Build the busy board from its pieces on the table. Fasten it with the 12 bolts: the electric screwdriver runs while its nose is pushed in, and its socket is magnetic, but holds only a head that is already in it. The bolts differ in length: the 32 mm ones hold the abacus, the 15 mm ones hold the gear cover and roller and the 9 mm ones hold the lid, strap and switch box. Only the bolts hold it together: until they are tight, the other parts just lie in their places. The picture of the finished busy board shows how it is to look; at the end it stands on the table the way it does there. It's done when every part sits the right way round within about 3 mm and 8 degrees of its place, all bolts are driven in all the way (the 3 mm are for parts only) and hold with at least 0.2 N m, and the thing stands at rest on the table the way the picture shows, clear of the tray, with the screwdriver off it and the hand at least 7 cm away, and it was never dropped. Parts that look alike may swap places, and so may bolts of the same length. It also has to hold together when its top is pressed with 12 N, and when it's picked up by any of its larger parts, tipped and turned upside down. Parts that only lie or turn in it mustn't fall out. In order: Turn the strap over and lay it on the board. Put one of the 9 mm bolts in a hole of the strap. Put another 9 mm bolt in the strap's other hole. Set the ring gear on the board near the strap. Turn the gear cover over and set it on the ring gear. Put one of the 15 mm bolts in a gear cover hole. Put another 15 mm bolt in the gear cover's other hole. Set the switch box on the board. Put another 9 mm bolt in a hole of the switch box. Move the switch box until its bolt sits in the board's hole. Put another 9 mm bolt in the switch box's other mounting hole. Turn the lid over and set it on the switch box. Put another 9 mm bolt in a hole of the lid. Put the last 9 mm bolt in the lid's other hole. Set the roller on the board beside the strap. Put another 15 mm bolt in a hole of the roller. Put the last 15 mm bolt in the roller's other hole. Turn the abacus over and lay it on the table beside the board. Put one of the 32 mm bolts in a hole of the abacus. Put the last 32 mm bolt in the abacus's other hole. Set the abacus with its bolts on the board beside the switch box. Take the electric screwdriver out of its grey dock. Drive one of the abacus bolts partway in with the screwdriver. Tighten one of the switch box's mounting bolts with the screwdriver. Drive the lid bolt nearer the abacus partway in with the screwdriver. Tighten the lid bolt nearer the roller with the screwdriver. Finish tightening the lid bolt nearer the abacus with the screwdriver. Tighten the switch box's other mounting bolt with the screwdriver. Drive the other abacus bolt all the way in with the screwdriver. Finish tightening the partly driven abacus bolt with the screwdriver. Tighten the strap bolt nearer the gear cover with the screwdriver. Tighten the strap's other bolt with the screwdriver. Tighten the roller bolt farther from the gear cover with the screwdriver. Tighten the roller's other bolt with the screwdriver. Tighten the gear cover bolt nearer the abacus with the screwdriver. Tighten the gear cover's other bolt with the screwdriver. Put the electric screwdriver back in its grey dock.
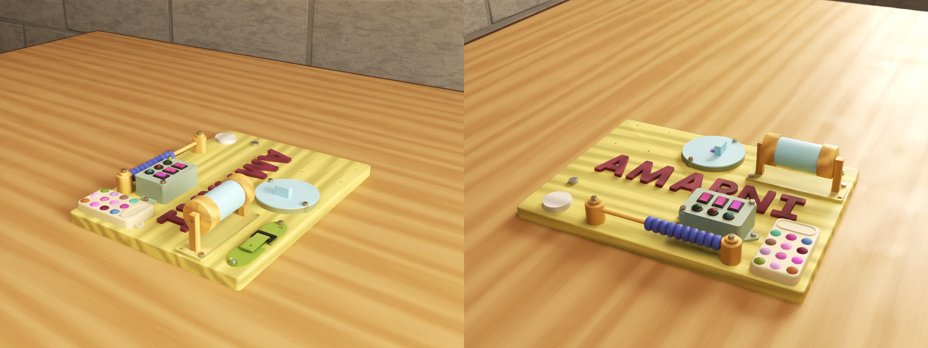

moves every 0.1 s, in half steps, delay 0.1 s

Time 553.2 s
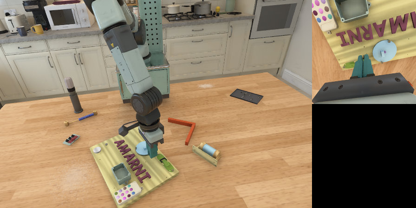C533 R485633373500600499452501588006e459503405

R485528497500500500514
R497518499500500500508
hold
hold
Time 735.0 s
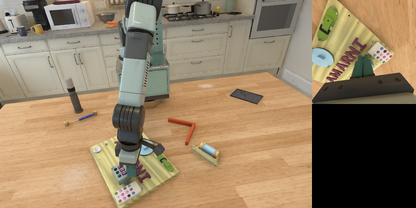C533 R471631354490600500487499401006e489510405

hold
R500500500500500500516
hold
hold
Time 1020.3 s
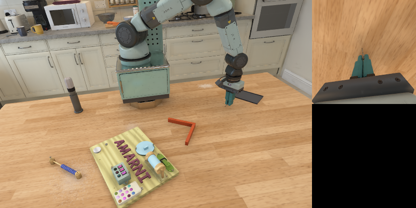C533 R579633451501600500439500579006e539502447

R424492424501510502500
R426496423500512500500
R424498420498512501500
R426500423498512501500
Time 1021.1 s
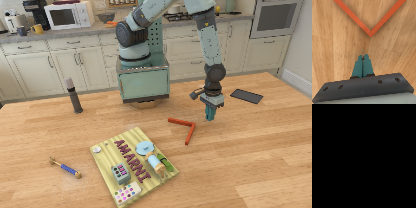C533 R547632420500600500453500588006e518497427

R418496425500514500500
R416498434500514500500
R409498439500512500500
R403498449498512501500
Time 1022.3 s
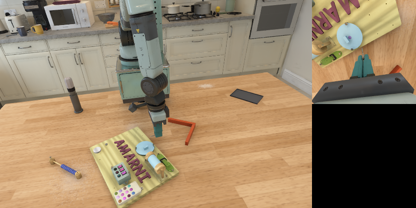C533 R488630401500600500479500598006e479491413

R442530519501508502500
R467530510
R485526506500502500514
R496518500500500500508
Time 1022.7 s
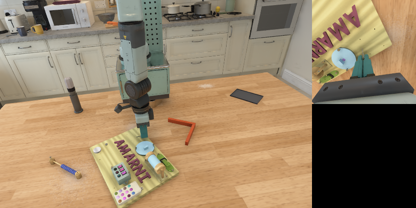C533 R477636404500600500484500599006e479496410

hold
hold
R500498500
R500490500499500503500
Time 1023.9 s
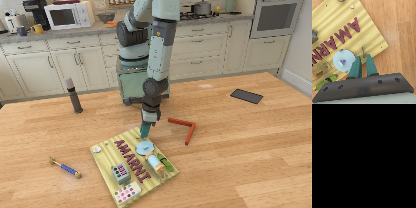C533 R477632404464593498487497599021e515500423

R502492499495500543500
R502494499494500544500
R502494499492502545503
R504494500492500545500
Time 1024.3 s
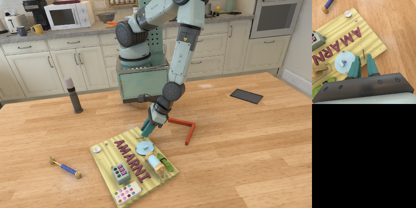C533 R477631404437578495489497599024e533511432

R504496498493500542500
R504500500493500538500
R503500501494500532500
R503500501495500525500
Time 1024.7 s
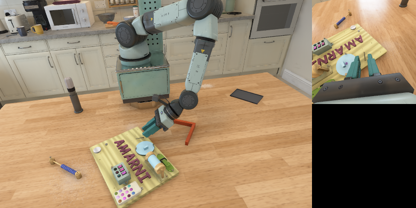C533 R478630404418557492490499599024e543524438

R502500499496500518500
R502498499
hold
hold
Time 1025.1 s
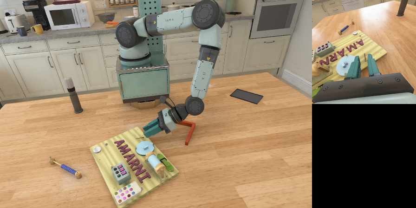C533 R479630404412547491490500599024e545528440

hold
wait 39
R498502501501500502496
R493508499501502502500
R490512498500504500492
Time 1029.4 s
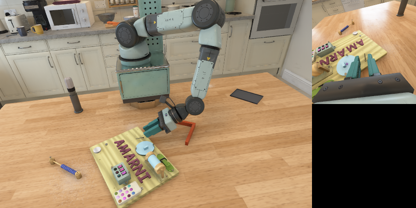C533 R479630404412547491490500599022e545529440

R488514499
R489516501500502500500
R488512499
R490508498500502500500
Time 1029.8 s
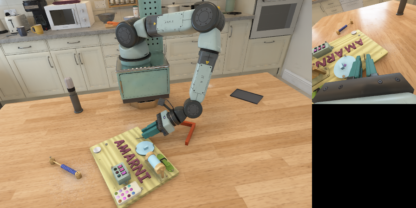C533 R476633404412547493492500600016e545532438

R490508498
R492508502500500500503
hold
hold
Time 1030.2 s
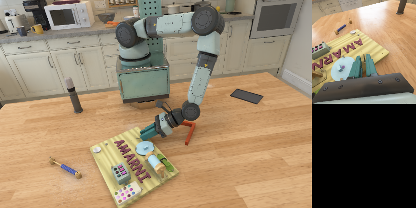C533 R474635404412547493492500600019e544533437

R500500500500500500481
hold
hold
hold
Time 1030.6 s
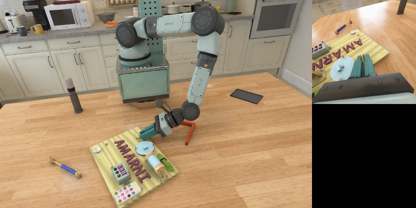C533 R474635404412547493492500600006e544533437

hold
hold
hold
hold
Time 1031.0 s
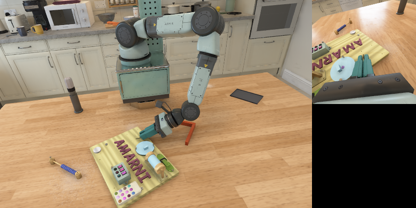C533 R474635404412547493492500600006e544533437

hold
hold
hold
hold
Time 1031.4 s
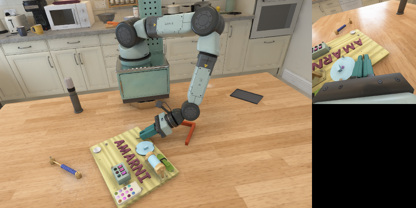C533 R474635404412547493492500600006e544533437

hold
hold
hold
hold
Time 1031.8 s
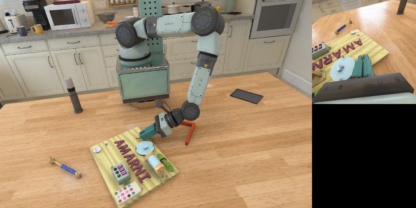C533 R474635404412547493492500600006e544533437

hold
R499496498499500498500
R497484499496502497500
R487474493491508491500
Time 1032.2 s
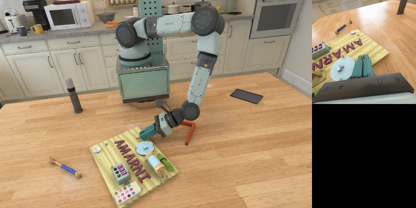C533 R474634404412548493492500600006e544532437

R471472479479520482500
R455474465466532470500
R442478458458540463500
R438482455454544459500
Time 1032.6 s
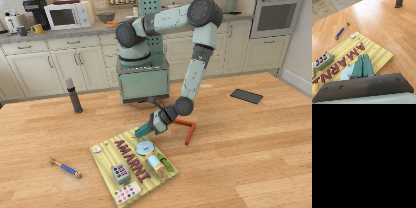C533 R467629399420560498510518598006e536520430

R437488456452546460500
R436490455452548460500
R436488455452548460500
R436486455452548460500
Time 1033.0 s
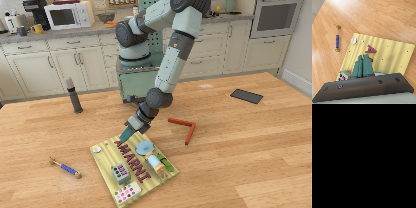C533 R454626390440580497549540578006e517508419

R437486452455548461500
R433486449456550460500
R431488446455552458500
R436490447457550457500
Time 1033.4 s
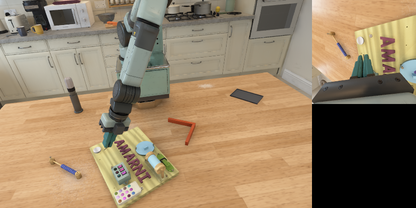C533 R441624379462591487582540540006e487496412

R436490447459548456500
R436490447462546457500
R443500451469538462500
R452508455473532466500
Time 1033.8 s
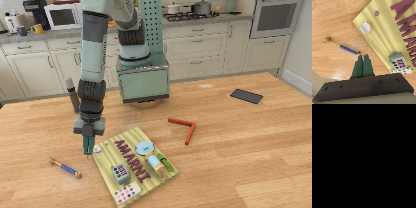C533 R427622369482594470598518499006e450492414

R465514468481522476500
R475514479487516484500
hold
R498504496498502496500
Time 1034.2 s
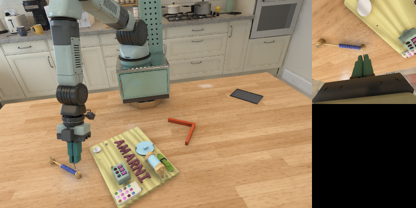C533 R420624363491592461598502483006e434496417

hold
hold
hold
R501500502
hold
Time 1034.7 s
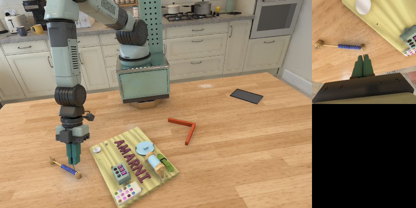C533 R421624363492591460598501483006e434496418

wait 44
R500502500500498500500
R500508500498498496500
R501512502497496495500
R501512502499496494500
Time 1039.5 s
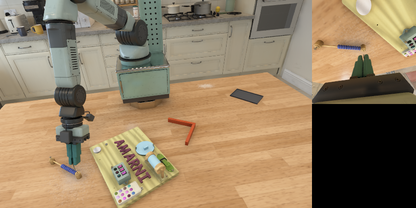C533 R421626363494591459599499484006e431497418

R501512502499498494500
R501512502497498495500
R501512502
R501510502
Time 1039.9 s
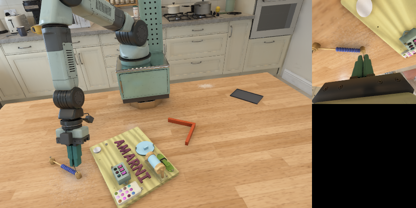C533 R421628363498591458599496486006e426500419

R501506502
R501504502
R501504502
R500506500
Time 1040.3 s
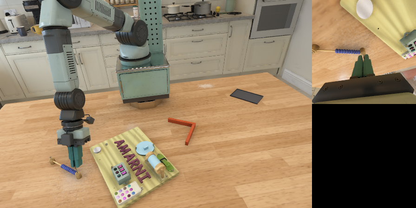C533 R421629363498591458599496486006e426500419

R500500500
hold
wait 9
R501502502
hold
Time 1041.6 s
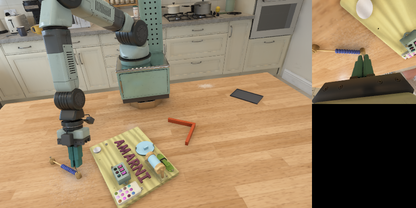C533 R421629363498591458599496486006e426500419

hold
R498504501502500499500
hold
R498504501
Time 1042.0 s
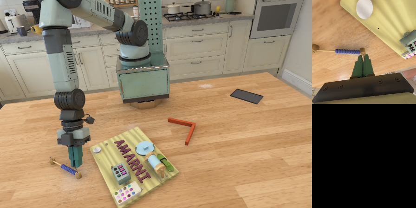C533 R421629363498591458599496486006e425500419

R497502499
R499500498
hold
hold
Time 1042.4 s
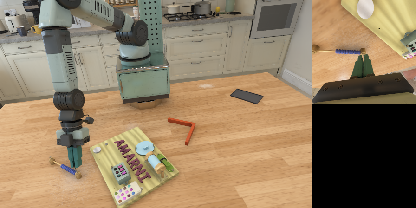C533 R421629363498591459599496486006e425501419

R503500501
hold
R502500504
hold
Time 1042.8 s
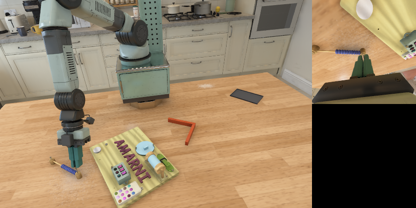C533 R421629364498591459599496486006e425500419

R498500501
hold
hold
hold
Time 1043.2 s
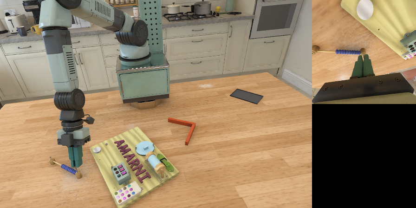C533 R421629364498591459599496486006e425500419

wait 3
R500502500
R500506500
R498508501
R498510501
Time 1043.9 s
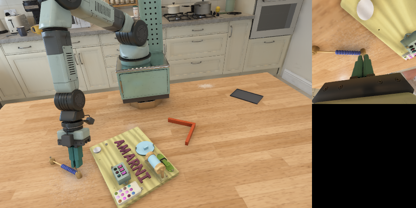C533 R421630364498591459599496486006e425501419

R498510501
R500510500
R500508500
R500508500
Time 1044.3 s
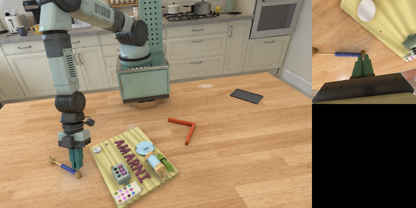C533 R421632364498591459599496486006e425503418

R499510498
R500510500
R500508500
R500508500
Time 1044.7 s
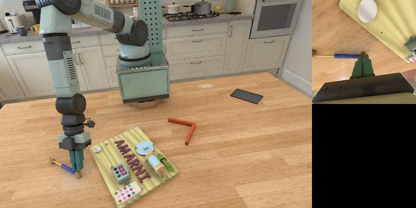C533 R421634364498591459599496486006e424504417

R502506499
R500506500
R500504500
R500500500
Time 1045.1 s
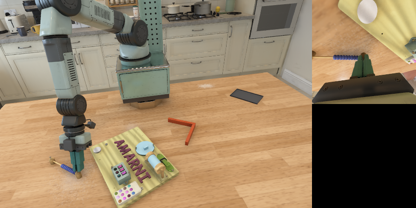C533 R421635364498591458599496486006e424505417

hold
hold
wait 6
R500500500500500500516
hold
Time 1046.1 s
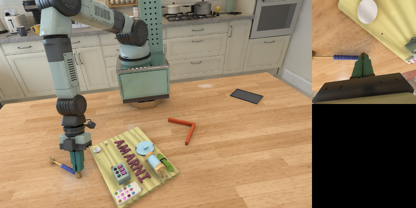C533 R421635364498591459599496486006e425505416

hold
hold
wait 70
R500498500
R498486501501498502500
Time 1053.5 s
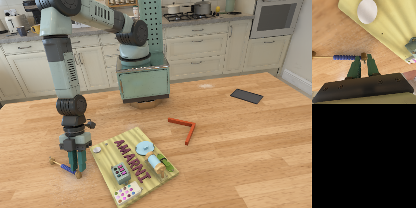C533 R421635364498591459599496486022e425505416

R496474502502494504500
R485466506509480509500
R471464513516464517500
R457472518522446520500
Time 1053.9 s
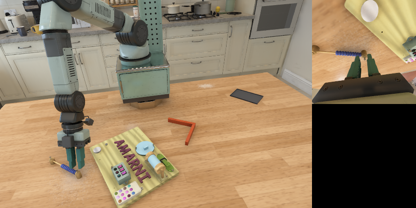C533 R419630364498593462600501495022e425500420

R452482521525436523506
R450494521526432520500
R452500521527430517500
R452506521529430512500
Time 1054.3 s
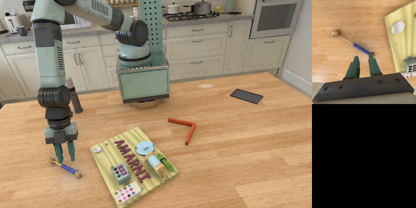C533 R409626369497597478590512541028e417501425

R454506520527432508500
R459506517522440502500
R464508514518448500500
R475508508513462500500
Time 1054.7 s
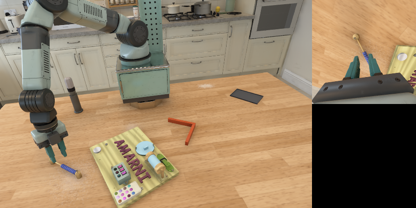C533 R400627373499600494562505579028e407508429

R483504507509474500500
R492502502
R496500500502496499500
hold
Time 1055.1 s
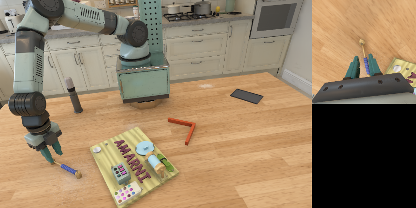C533 R397628374500600500548500588028e405511430

hold
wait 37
R500502500500500500491
R501508502
R504520503500500500489
